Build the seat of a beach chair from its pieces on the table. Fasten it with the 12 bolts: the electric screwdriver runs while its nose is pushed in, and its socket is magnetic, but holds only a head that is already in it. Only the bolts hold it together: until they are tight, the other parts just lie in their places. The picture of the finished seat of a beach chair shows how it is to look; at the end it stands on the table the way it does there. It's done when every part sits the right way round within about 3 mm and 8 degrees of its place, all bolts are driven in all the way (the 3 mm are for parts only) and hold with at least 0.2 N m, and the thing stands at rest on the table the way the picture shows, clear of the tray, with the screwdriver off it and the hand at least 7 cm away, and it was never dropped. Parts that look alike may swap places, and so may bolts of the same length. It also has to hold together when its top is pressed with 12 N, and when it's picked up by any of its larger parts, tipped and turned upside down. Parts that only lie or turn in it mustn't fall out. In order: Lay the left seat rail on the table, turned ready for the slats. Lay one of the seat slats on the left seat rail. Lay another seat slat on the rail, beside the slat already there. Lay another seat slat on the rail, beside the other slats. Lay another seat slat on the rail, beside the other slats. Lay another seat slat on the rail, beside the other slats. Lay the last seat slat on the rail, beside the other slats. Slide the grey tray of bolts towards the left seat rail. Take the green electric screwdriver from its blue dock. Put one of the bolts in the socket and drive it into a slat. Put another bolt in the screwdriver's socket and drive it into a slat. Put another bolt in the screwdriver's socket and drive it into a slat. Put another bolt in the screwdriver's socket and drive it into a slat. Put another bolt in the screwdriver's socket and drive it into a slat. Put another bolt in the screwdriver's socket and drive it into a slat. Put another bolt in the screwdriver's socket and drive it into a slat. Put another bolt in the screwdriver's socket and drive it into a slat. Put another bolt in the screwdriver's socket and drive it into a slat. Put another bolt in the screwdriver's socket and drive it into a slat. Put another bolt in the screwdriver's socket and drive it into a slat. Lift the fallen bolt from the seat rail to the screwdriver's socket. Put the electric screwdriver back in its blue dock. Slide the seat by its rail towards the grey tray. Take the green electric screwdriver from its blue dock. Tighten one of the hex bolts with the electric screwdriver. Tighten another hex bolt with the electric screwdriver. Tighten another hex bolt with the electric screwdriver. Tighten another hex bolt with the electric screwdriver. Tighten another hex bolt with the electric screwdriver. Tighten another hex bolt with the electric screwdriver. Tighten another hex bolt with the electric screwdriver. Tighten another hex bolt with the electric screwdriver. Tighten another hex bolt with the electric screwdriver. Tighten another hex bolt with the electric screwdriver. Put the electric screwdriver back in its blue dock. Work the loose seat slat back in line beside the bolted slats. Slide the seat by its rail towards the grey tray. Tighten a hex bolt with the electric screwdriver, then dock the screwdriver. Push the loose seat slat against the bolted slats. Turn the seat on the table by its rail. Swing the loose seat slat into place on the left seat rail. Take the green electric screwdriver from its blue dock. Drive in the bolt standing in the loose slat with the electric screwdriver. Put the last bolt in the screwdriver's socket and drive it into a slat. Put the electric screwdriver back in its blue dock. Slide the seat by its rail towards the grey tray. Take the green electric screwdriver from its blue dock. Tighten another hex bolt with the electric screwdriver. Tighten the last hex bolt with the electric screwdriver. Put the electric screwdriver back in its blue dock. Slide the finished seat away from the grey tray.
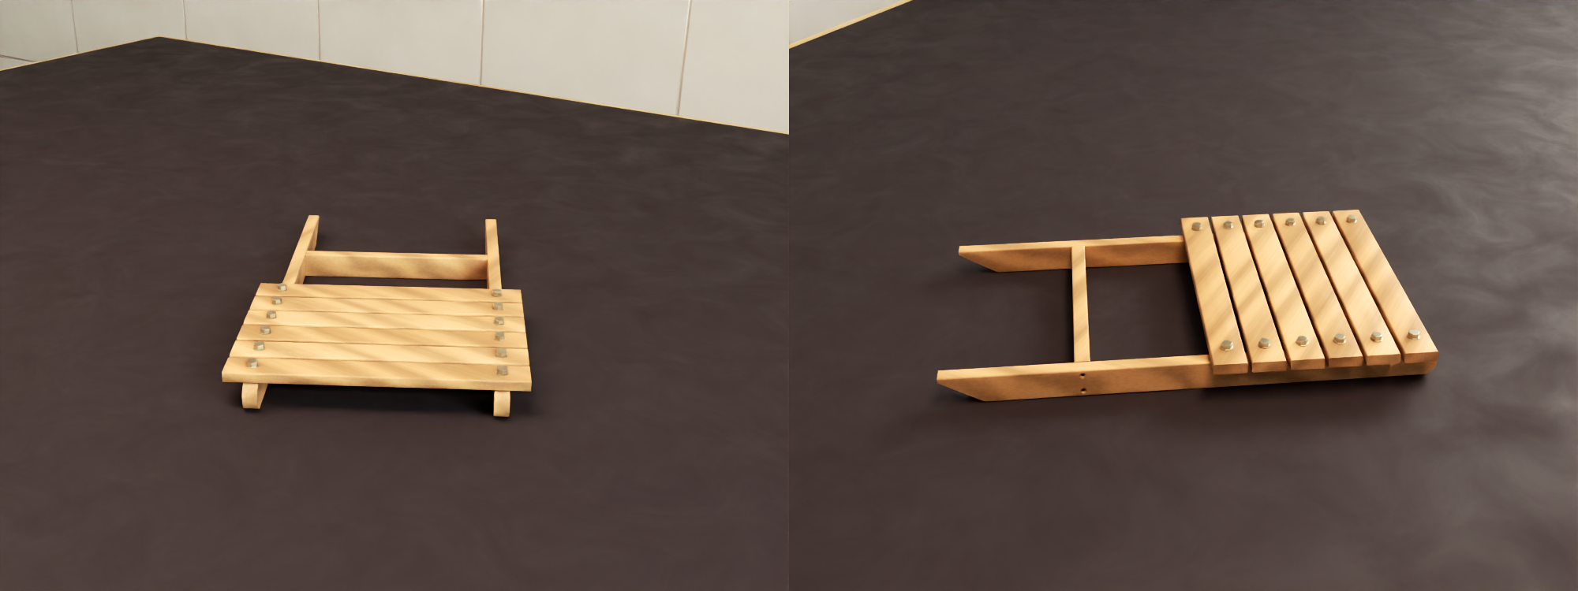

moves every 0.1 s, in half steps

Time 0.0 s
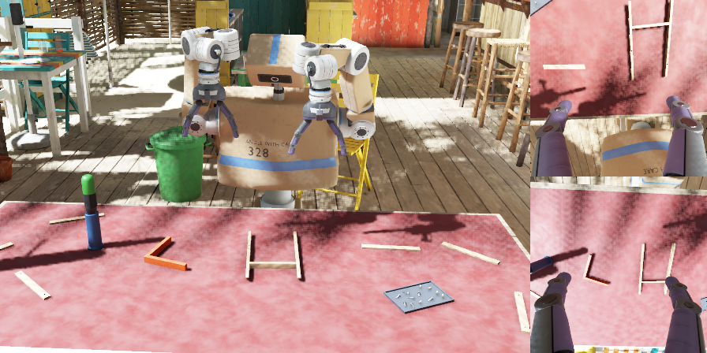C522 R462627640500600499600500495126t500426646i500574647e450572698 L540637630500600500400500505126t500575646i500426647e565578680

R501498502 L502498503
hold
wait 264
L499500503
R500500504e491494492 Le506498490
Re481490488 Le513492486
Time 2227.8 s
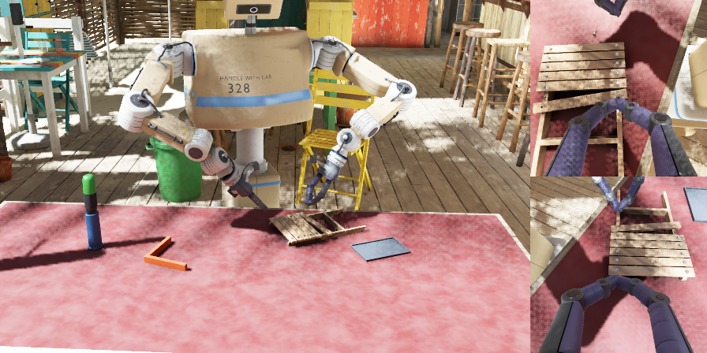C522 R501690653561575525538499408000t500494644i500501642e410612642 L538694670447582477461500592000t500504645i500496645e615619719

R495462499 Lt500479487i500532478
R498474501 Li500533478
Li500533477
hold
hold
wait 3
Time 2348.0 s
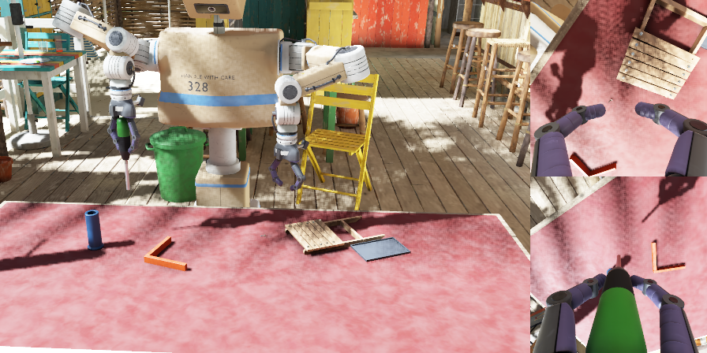C522 R401639646498600499586501450029t500476645i500522646e361552679 L517673646500600500569500428034t500529631i500478631e564580660

R574492573502444499500 Lt500496500i500505500
R568492569502450499500 Lt500494500i500506500
R564492567502454499500e540482493 Lt500487500
R557490559502464499500 Lt500498499i500504498
R550490550502472499500 Lt500495496i500511494
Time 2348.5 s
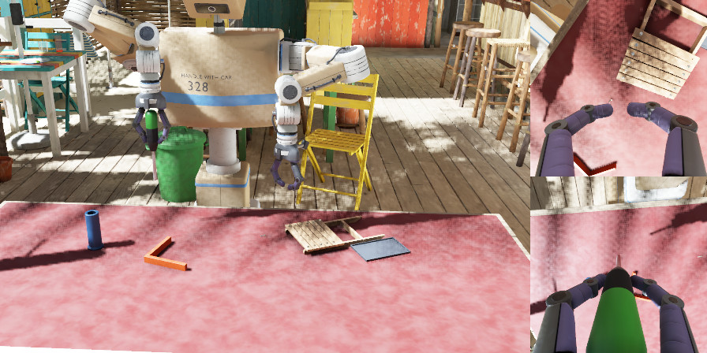C522 R418638662499600498599501487029t500476645i500521646e369547677 L518673646500600500569500428017t500520630i500486630e564580660

R539492540502482499500 Lt500492494i500517490
R529494530502488499500 L499498503t500489494i500518490
R517496518 Lt500491497i500510495
R508496509 Lt500502504i500487508
Li500487507
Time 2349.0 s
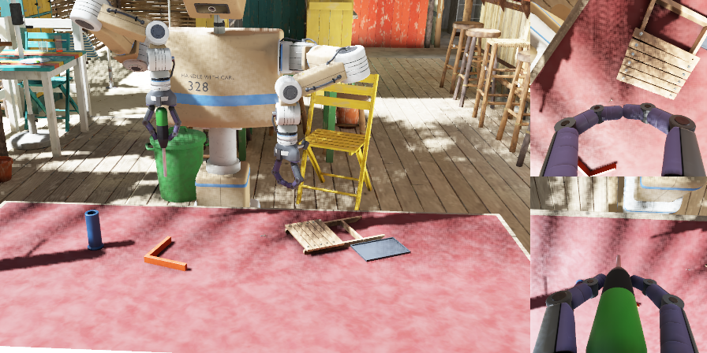C522 R423638667499600499600501495029t500476645i500521646e374546676 L518673646500600500569500428001t500513627i500495627e564580660

Lt500503504
hold
B500503503
B501513511
B502527524
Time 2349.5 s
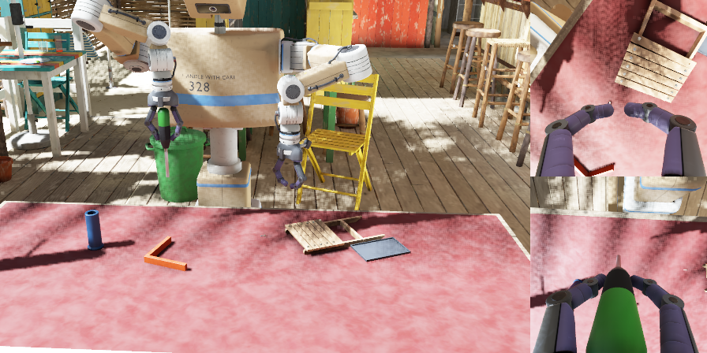C522 R425638667500600499600500496029t500476645i500521646e377546675 L520673647500600500570500429012t500515630i500486630e567580661

B503542537
B503552546
B503558551
B503558551
B503554548
